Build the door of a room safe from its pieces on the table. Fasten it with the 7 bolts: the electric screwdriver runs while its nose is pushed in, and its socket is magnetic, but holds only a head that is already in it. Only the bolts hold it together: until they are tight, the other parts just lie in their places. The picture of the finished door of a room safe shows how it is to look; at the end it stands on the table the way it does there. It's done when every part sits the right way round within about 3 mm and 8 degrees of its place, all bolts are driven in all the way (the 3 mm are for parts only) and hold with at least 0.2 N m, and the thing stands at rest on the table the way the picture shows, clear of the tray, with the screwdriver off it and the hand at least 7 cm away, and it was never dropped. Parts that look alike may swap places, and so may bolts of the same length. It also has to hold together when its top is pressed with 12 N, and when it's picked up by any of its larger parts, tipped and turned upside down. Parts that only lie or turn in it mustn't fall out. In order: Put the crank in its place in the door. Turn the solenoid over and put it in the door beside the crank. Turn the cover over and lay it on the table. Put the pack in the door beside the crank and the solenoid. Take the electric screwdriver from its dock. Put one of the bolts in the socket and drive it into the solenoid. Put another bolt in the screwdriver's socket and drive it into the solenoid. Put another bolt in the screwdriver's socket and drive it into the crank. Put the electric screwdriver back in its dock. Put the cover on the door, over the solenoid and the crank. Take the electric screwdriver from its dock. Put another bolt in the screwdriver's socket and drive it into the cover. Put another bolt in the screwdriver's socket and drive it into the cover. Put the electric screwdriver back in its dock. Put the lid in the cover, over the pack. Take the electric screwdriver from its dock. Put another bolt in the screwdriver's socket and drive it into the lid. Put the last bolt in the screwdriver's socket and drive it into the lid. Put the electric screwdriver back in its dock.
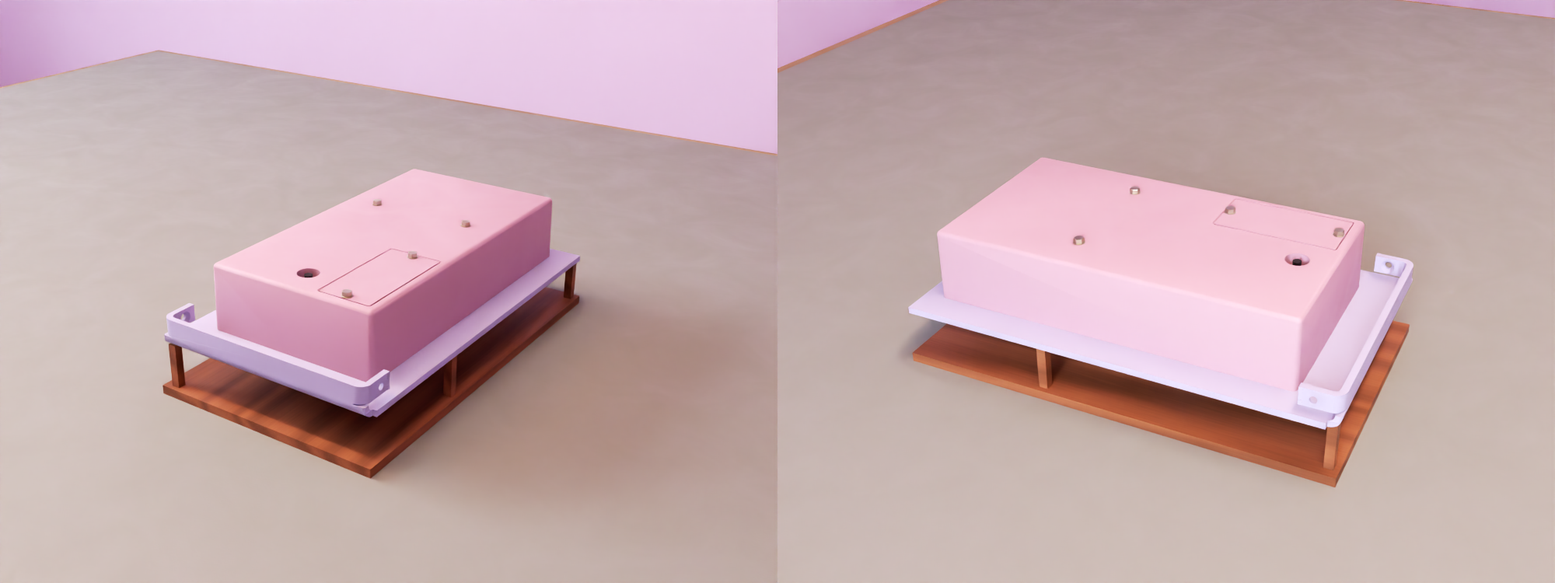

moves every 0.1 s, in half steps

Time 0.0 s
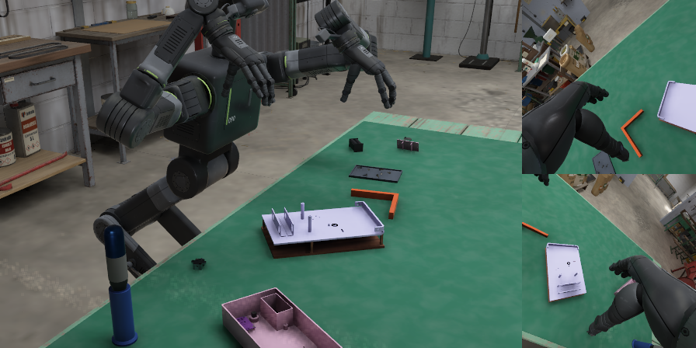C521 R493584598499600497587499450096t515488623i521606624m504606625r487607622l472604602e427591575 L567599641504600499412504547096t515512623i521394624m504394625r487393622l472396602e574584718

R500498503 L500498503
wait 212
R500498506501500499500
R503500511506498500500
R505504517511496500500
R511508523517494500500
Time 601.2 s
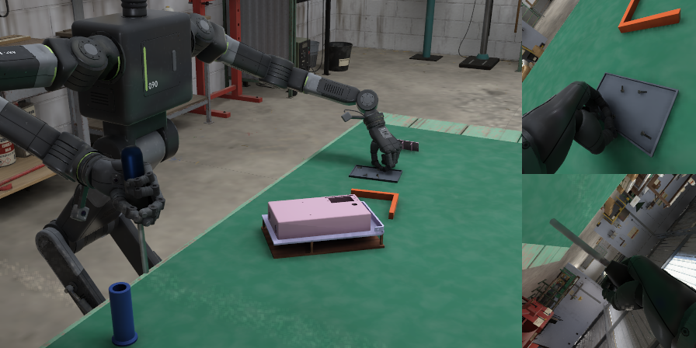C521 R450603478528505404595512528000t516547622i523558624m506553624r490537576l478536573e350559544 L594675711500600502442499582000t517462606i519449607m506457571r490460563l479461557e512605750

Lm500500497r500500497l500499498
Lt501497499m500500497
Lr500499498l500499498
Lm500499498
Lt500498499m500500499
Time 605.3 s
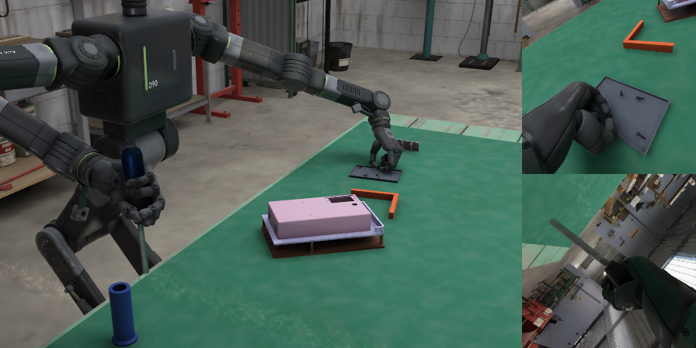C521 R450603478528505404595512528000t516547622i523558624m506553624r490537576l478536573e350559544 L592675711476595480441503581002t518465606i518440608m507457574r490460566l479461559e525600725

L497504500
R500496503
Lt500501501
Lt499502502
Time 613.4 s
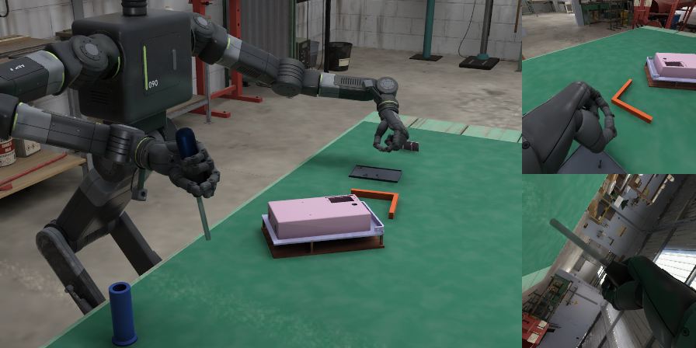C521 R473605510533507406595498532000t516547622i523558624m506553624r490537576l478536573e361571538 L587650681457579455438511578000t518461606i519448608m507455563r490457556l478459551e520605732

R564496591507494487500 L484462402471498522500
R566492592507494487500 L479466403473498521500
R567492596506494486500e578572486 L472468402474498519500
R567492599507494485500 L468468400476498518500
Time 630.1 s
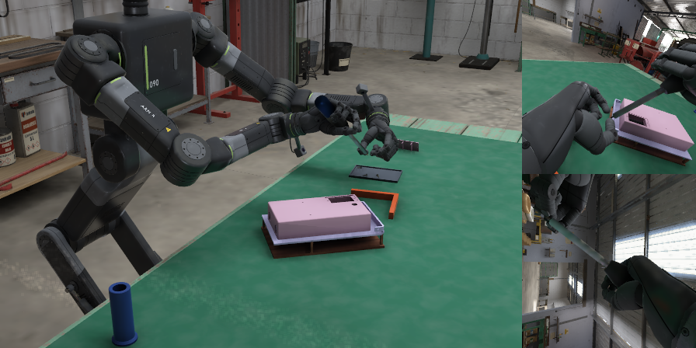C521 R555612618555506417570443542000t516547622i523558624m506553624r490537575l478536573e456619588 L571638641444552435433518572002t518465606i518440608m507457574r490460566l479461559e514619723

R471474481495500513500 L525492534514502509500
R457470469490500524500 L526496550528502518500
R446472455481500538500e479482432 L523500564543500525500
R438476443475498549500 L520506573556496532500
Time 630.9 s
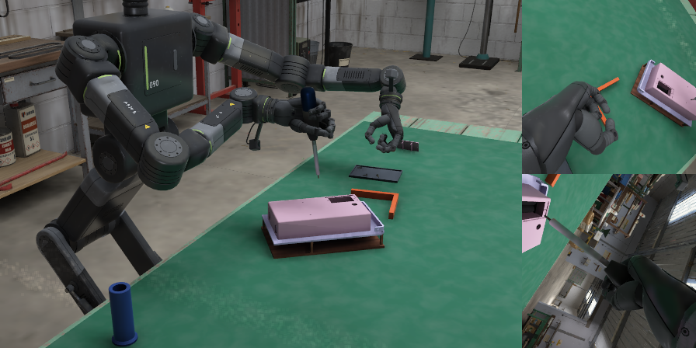C521 R535609598553509415585501553000t516547622i523558624m506553624r490537575l478536573e447611563 L577641667430562464430451551002t518465606i518440608m507457574r490460566l479461559e524602728

R463540467484500532500 L501512565566464517500
R478540483491500520500 L499512565565462510500e504468530
R490538493 L497512564562458504500
R496526498 L497512564561454500500
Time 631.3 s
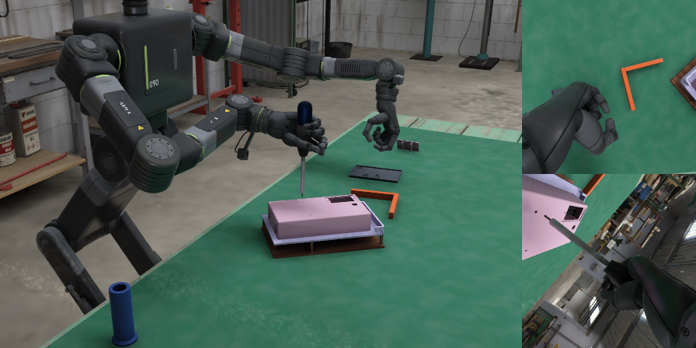C521 R531617595552510415584515553000t516547622i523558624m506553624r490537575l478536573e443610559 L577643680433569474427433511002t518465606i518440608m507457574r490460566l479461559e524596734

R497514500 L496510559558452494500
R497502500501500501500 L496508559555450488500
L493510559554448481500
L490512559550448477500
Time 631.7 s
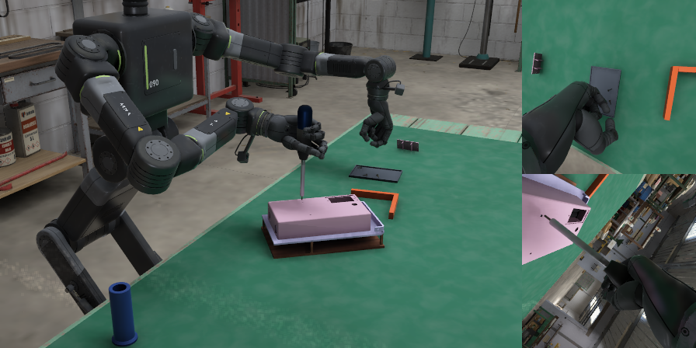C521 R531619595552510415584516552000t516547622i523558624m506553624r490537575l478536573e443611560 L577646693448584483428447456002t518465606i518440608m507457574r490460566l479461559e523594740

L492512558547448471500
L493514556543448467500
L492522558542448460500
L489528561539452457500
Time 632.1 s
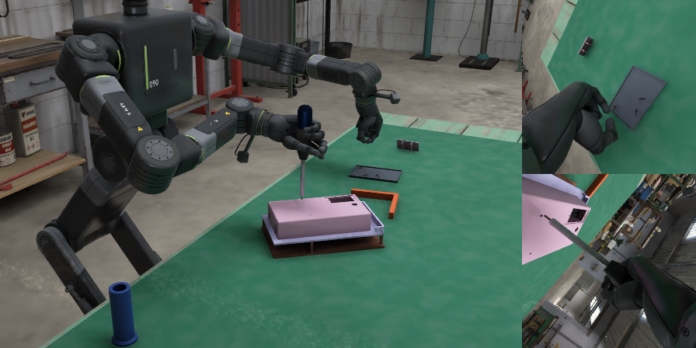C521 R531619595552510415584516552000t516547622i523558624m506553624r490537575l478536573e443611560 L576650705474597496441481421002t518465606i518440608m507457574r490460566l479461559e520594745

R497498500 L487538559534456454500
L489546555529460455500
L492550541521468464500
L495550524512480475500e494520497
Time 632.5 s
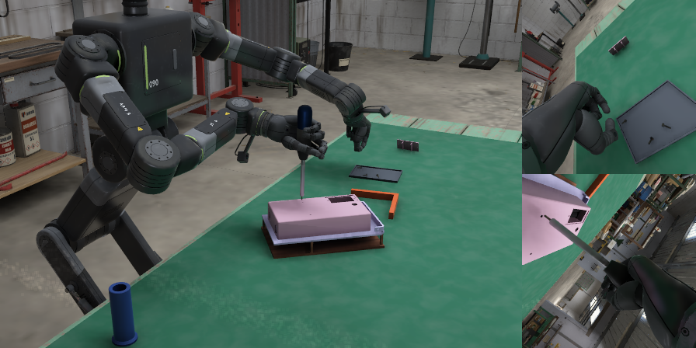C521 R531619595552510415584516552000t516547622i523558624m506553624r490537575l478536573e443611560 L575659715498600509460508409002t518465606i518440608m507457574r490460566l479461559e516598748

L497542508506490486500
L497532500
L496516498
hold
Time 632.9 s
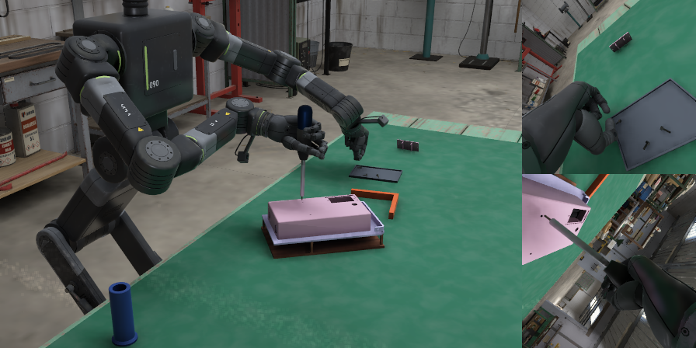C521 R531619595552510415584516553000t516547622i523558624m506553624r490537575l478536573e443612560 L575666716504599512464513407002t518465606i518440608m507457574r490460566l479461559e516601747

hold
hold
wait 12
R497498497501500499500
R499500496499500499500
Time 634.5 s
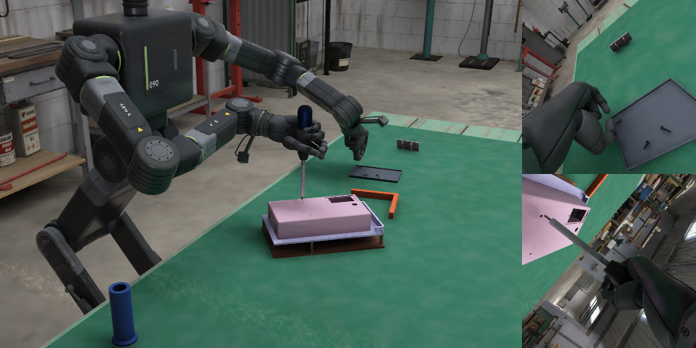C521 R531619595552510415584515553000t516547622i523558624m506553624r490537575l478536573e443612560 L575666716504599512464513408002t518465606i518440608m507457574r490460566l479461559e516601747

R497502494499500499500
R499502496
hold
R499500499
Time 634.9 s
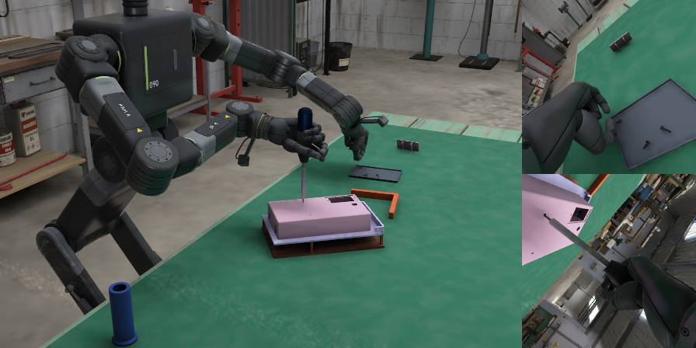C521 R531620594552508415584515552000t516547622i523558624m506553624r490537575l478536573e442612559 L575666716504599512464513408002t518465606i518440608m507457574r490460566l479461559e516601747

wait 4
R497496500
R499494499 L499496499
R499492499
R496492498
R494494500
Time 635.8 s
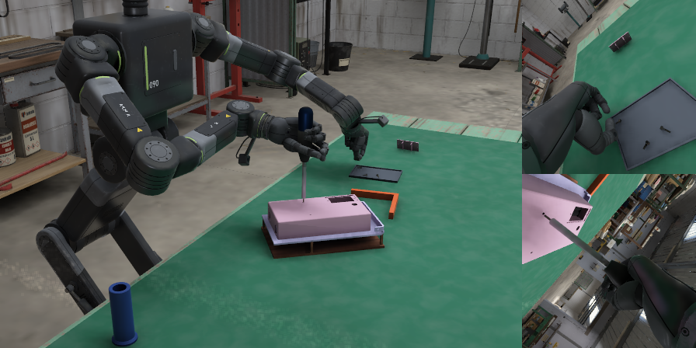C521 R531619594552509415584515552000t516547622i523558624m506553624r490537575l478536573e442612559 L576666716504599512464513408002t518465606i518440608m507457574r490460566l479461559e516601747

R493498501
hold
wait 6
R497498500
hold
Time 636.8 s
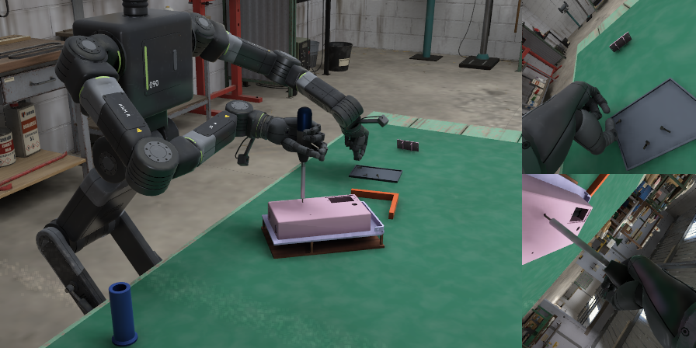C521 R531620594552508415584515552000t516547622i523558624m506553624r490537575l478536573e442612559 L575666716504599512464513408002t518465606i518440608m507457574r490460566l479461559e516601747

R497500500
R497500500
R497500500
R497500500
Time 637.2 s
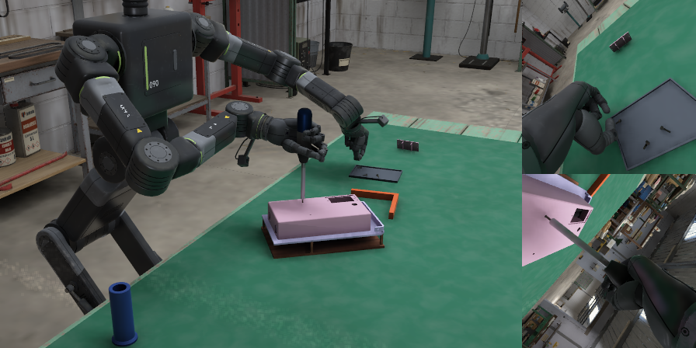C521 R531620594552508415584515552000t516547622i523558624m506553624r490537575l478536573e442612560 L575666716504599512464513408002t518465606i518440608m507457574r490460566l479461559e516601747

R499500499
R499500499
R497500500
hold
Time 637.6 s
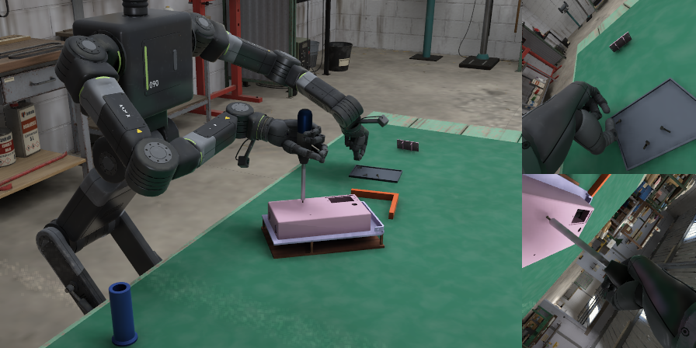C521 R531621594552508415584515552000t516547622i523558624m506553624r490537575l478536573e442613560 L575666716504599512464513408002t518465606i518440608m507457574r490460566l479461559e516601747

hold
hold
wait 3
Re475552529
R497498500
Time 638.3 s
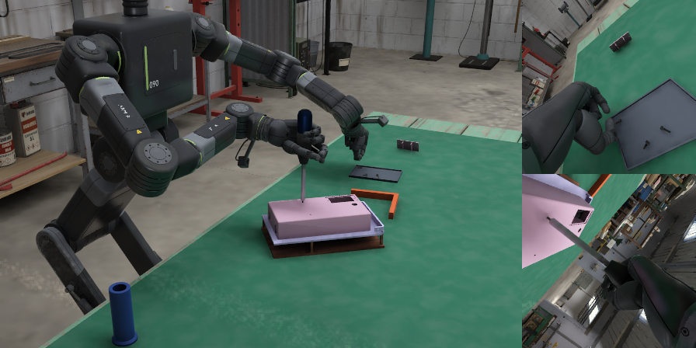C521 R531621594552508415584515552000t516547622i523558624m506553624r490537575l478536573e441615561 L576666716504599512464513408002t518465606i518440608m507457574r490460566l479461559e516601747

R496502498
R499498499
hold
R497500500
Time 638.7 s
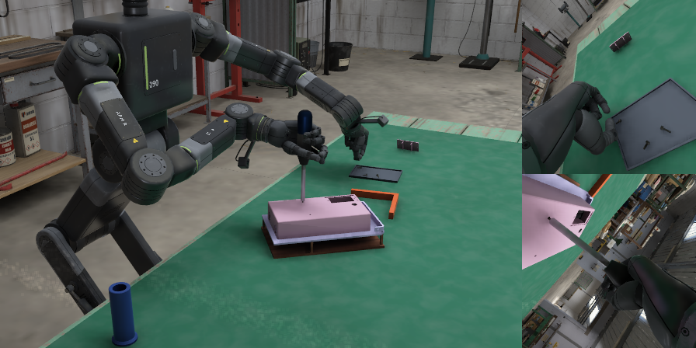C521 R531622594552509415584515552000t516547622i523558624m506553624r490537575l478536573e438619563 L575666716504599512464513408002t518465606i518440608m507457574r490460566l479461559e516601747

R496500498
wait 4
R497498500
hold
hold
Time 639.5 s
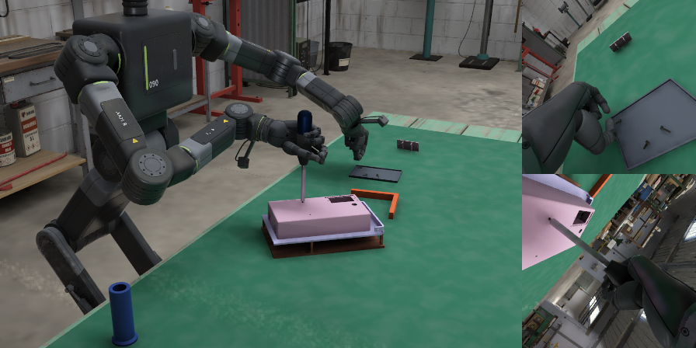C521 R531622594552509415584515552000t516547622i523558624m506553624r490537575l478536573e438619563 L575666716504599512464513408002t518465606i518440608m507457574r490460566l479461559e516601747

hold
hold
Re478546535
hold
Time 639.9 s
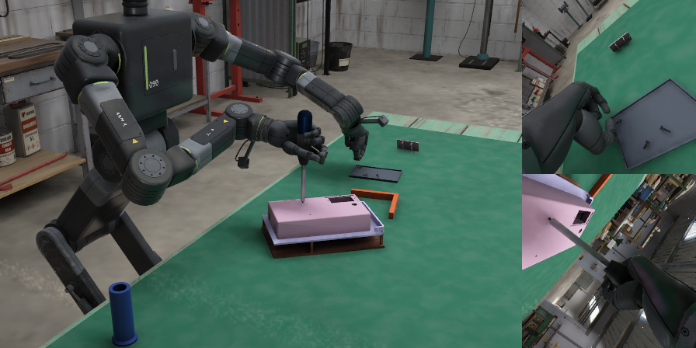C521 R531622594552509415584515553000t516547622i523558624m506553624r490537575l478536573e437622565 L576666716504599512464513408002t518465606i518440608m507457574r490460566l479461559e516601747

hold
R497494500
R500496497
R504496496
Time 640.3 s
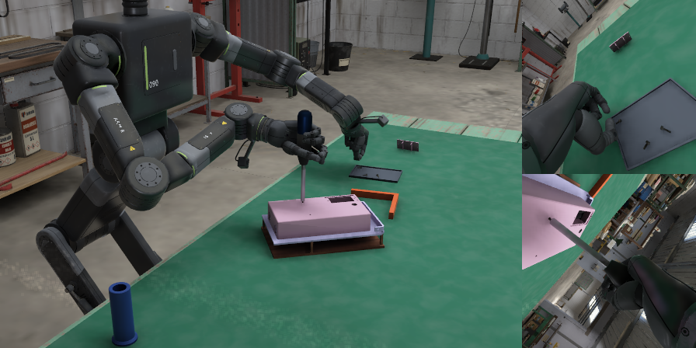C521 R531622594552509415584515552000t516547622i523558624m506553624r490537575l478536573e435625568 L575666716504599512464513408002t518465606i518440608m507457574r490460566l479461559e516601747

hold
hold
R493496498
R486496500
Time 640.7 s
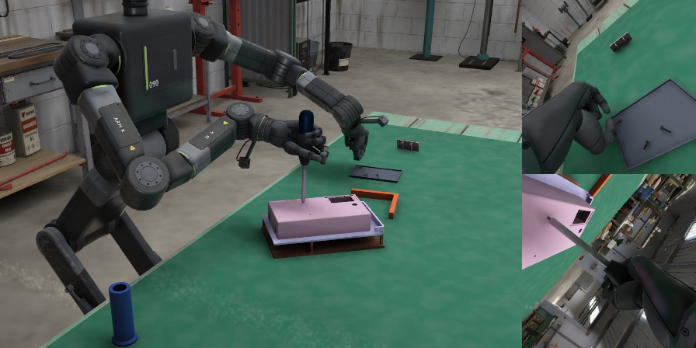C521 R531622594552509415584515553000t516547622i523558624m506553624r490537575l478536573e436625567 L575666716504599512464513407002t518465606i518440608m507457574r490460566l479461559e516601747

hold
R492498500
R500498503
R506500506
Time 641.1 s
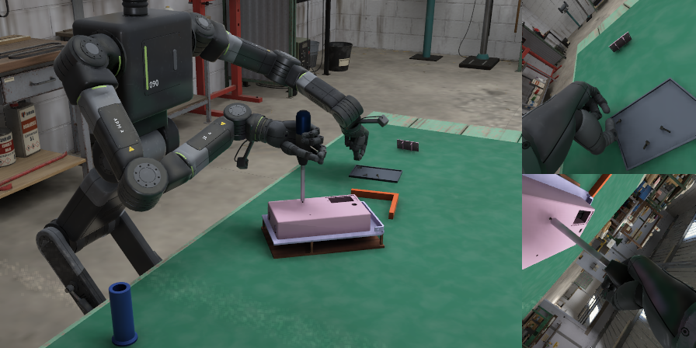C521 R530622594552508415584515552000t516547622i523558624m506553624r490537575l478536573e435625567 L575666716504599512464513408002t518465606i518440608m507457574r490460566l479461559e516601747

R506500506
R501498504
R497498497
R496496490
